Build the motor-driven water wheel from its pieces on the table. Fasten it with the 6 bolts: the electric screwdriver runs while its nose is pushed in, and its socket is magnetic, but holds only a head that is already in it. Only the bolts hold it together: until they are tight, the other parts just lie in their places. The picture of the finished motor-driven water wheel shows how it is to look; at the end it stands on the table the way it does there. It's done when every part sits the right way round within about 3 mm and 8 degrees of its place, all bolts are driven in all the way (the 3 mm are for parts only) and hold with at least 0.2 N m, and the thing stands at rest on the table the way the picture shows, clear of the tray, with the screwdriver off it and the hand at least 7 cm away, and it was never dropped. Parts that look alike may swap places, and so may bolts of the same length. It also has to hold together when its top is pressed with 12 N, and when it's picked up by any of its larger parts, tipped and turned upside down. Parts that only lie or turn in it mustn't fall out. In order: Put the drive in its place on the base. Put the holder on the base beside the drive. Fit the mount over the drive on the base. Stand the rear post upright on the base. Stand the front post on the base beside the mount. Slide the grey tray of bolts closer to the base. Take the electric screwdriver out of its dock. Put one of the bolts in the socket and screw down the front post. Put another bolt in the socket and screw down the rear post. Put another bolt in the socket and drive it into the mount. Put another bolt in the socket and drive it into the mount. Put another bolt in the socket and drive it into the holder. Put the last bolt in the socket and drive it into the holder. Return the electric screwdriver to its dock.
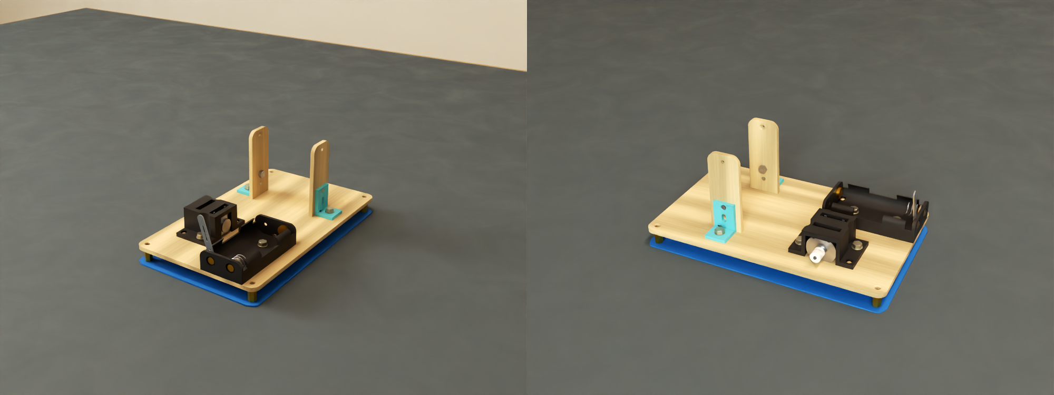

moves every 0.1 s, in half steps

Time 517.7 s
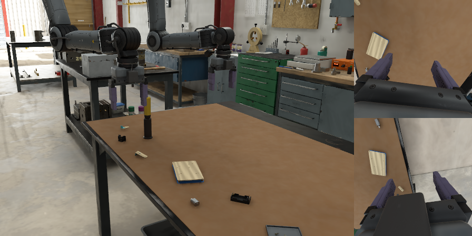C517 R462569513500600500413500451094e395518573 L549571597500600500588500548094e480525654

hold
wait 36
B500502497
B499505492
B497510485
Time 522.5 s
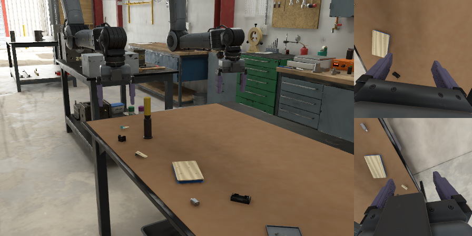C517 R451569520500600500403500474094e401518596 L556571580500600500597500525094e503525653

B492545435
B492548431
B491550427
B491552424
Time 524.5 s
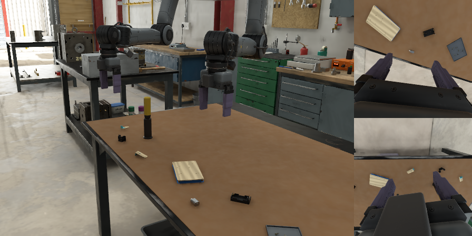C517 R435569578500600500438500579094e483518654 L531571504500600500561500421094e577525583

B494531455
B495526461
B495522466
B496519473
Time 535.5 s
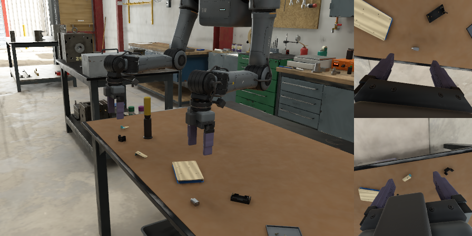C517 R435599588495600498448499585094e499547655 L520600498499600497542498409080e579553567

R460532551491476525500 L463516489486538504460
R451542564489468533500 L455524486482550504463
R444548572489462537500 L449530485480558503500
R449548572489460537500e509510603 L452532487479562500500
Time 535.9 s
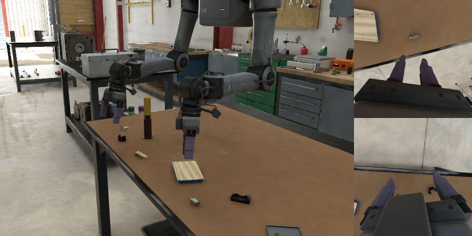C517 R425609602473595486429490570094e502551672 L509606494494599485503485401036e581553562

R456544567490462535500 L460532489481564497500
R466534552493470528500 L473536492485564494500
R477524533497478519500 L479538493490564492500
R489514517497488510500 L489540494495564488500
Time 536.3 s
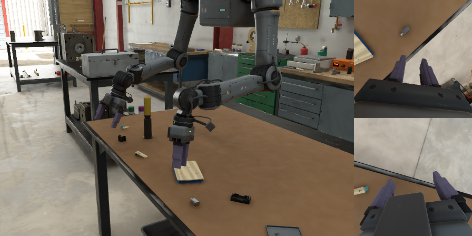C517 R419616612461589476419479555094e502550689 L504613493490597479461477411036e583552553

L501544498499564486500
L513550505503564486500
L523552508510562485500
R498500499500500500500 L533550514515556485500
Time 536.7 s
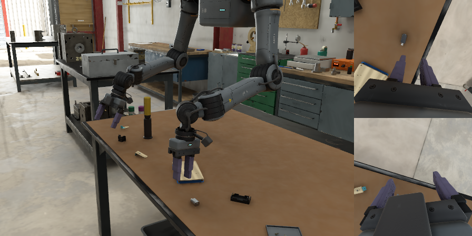C517 R418616613460588475419479554094e502550690 L507626494494599488418488445036e582550547

R498500499 L541544516517550486500
L538536514516538488500
L527524508514526492500
L513512505509514496500
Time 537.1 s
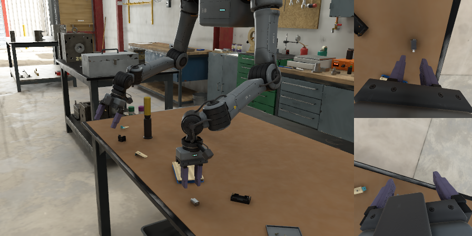C517 R418616613460588475419479554094e502550690 L514633496500600500405499467036e580549544

hold
L501502503
hold
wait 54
L501500498
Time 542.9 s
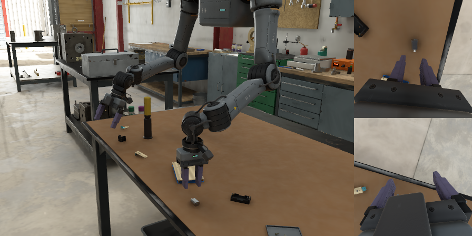C517 R418616613460588475419479554094e502550690 L514633497500600500405500468036e580549544

L503502490500494500500
L507508479500484500500
L511518472500478500500
L510526469500476500500
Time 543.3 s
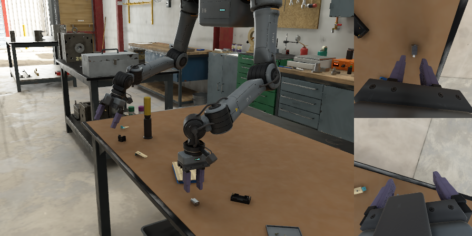C517 R418616613460588475419479554094e502550690 L516635493500600501409500459036e579549542

L508536477499482502500
L505540487499490502500
L503536495
L499526497498498499500
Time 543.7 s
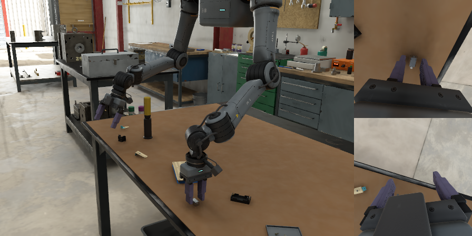C517 R418616613460588475419479554094e502550690 L517643489499600501413500450036e577547538

L500516500
L500508500
L500504500
hold
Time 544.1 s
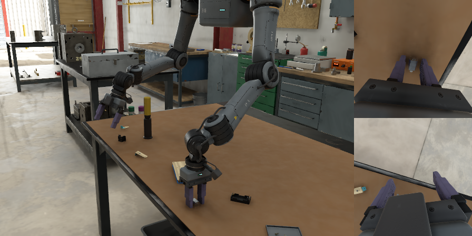C517 R418616613460588475419479554094e502550690 L517646489500600500413500450036e576547538

L500500500
L500500500500500500475
hold
hold
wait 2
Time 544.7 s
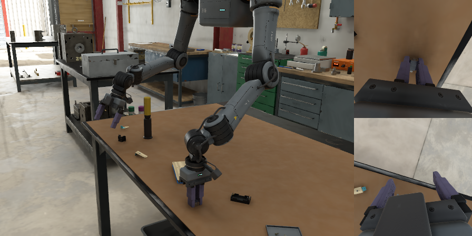C517 R418616613460588475419479554094e502550690 L517646489500600500413500450019e576547538

hold
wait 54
L502496501e502504508
L502490501
L501480503500502500500
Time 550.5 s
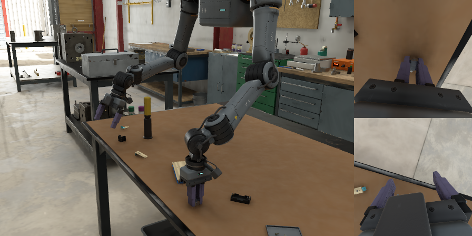C517 R418616613460588475419479554094e502550690 L517645489500600500413500450019e577547539

L497464505500504500500
L498462515500510500500
L500468530500524500500
L502478547501538498500
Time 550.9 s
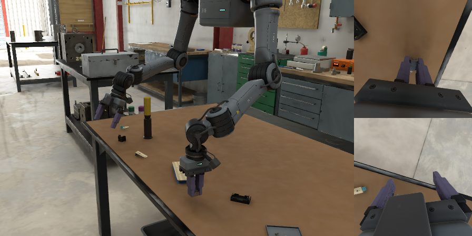C517 R418616613460588475419479554094e502550690 L517637493499600499409499459019e581549542

L500488562503552499500
L500496571502562501500
L500498575500564500500e533502511
L499498580500564500500
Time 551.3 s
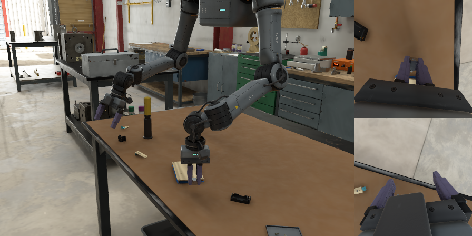C517 R418616613460588475419479554094e502550690 L517635508500600500400500502019e587549545

L497496580502566501500
L499496577502566501500
L500496575500566500500
L501496576501566498500e515496494
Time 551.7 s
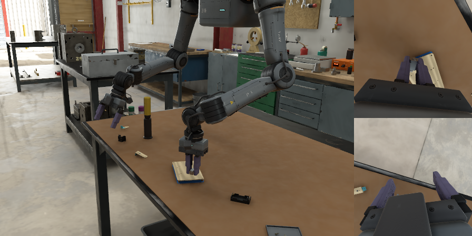C517 R418616613460588475419479554094e502550690 L516635526499600500414500551019e593548543

L500496575501566498500
L499494577502564501500
L500490575502564501500
L501492573500562500500
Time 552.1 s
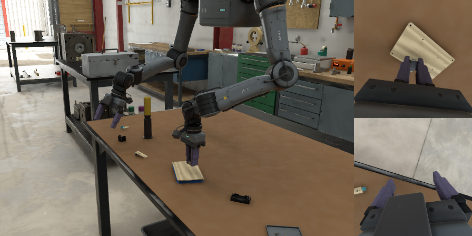C517 R418616613460588475419479554094e502550690 L516633543500600500450500587019e594547541

L501496569500558500500e495498493
L501506556500546500500
L499520538500532500500
L498530520500518500500
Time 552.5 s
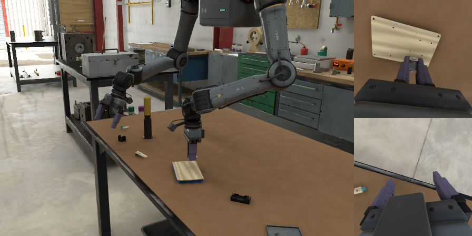C517 R418616613460588475419479554094e502550690 L516635556500600500484500599019e592547538

L497532505
L498526499502502501500
L500516500
L500508500500500500500
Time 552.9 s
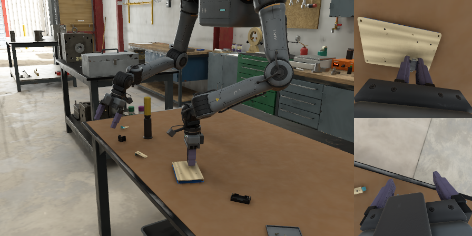C517 R418616613460588475419478554094e502550690 L516640557500600500487500599019e590546537

hold
hold
hold
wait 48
L500500500502500501500
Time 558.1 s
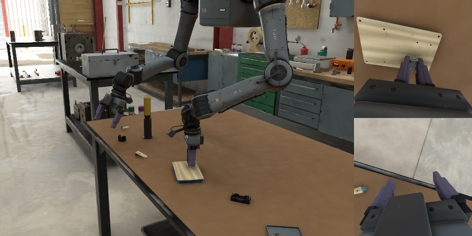C517 R418616613460588475419479554094e502550690 L516641557500600500487500599019e590546537

L497502501
L497502501504498502500
L497504501
L500506500
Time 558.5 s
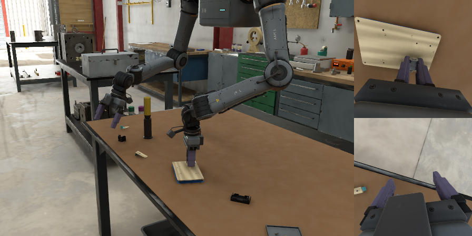C517 R418616613460588475419479554094e502550690 L515641557499600502486498599019e590546537

L500506500
L500506500
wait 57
L500506500500500500514
L500506500500500500510
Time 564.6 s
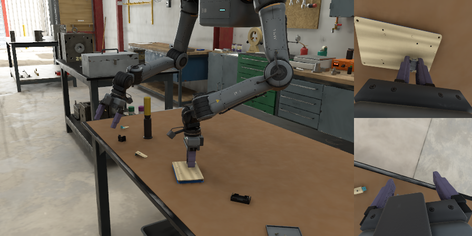C517 R418616613460588475419479554094e502550690 L515642557498600502486498599019e590546536

hold
hold
L500506496500500500500
hold
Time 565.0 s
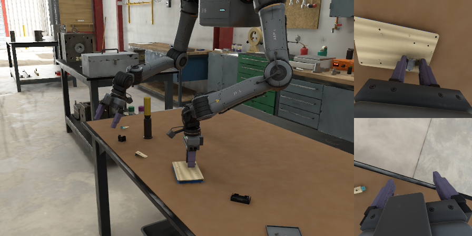C517 R418616613460588475419478554094e502550690 L515642558498600503487497599032e590546537

L501502489
L501494489
L502482492498500499507
L502466501e511502509
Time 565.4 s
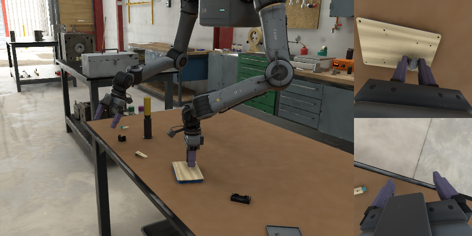C517 R418616612460588474419479554094e502550690 L516640556498600502487498599029e591546536

L504458497500498500540
L511458483501492498540
L525468463501482498540
L539482446500472500527
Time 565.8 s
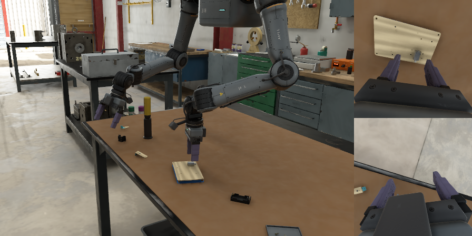C517 R418616613460588475419479554094e502550690 L517632554498600502482497598059e595546538

L549496431498466499500e548486492
L555502421499460497500
L558504420501458498500
R500500500 L559502418500458500500
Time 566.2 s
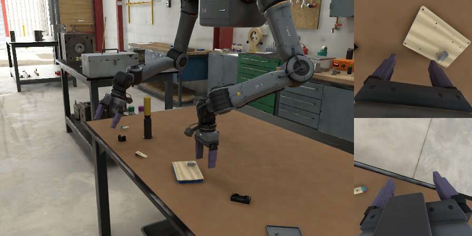C517 R418616613460588475419479554094e502550690 L530631536499600502452498588078e606542535

L560498417498456499500e543478492
L557496417499456497500
L556496419499458497500
L561494415498458499500e533480493
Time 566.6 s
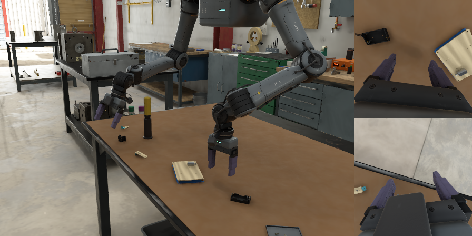C517 R418616613460588475419479554094e502550690 L543630518499600501426499567078e615537532

L561492419498460499500
L551492428498464499500
L537494441500470500500
L526496462500478500500
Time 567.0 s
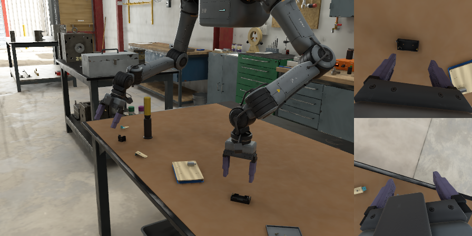C517 R418616613460588475419479554094e502550690 L555629501499600501410499544078e620533531

L516498479498488499500
L507500492
hold
hold
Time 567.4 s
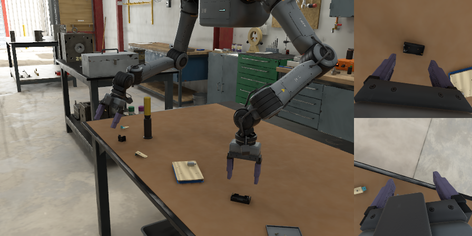C517 R418616613460588475419479554094e502550690 L557628499500600500408500539078e621532530

L500500500
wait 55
L499508497e493506505
L498520492
L496534491500498500500
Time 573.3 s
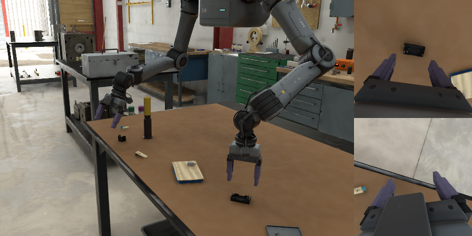C517 R418616613460588475419479554094e502550690 L557630498500600500408500539078e619533531

L496544491
L498548495
L499546497
L499538497
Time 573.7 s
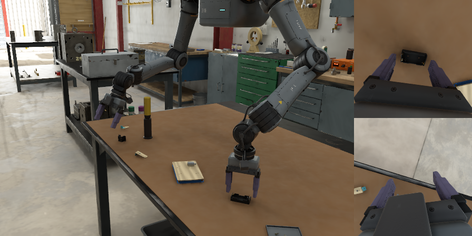C517 R418616613460588475419478554094e502550690 L556641496500600500408500538078e615536531

L499528497
L498518499
L499510502
hold
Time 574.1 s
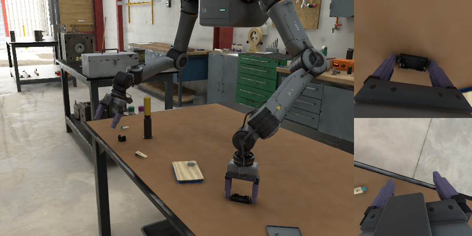C517 R418616613460588475419478554094e502550690 L556645496500600500408500538078e613537531

hold
L500500500500500500475
hold
hold
hold
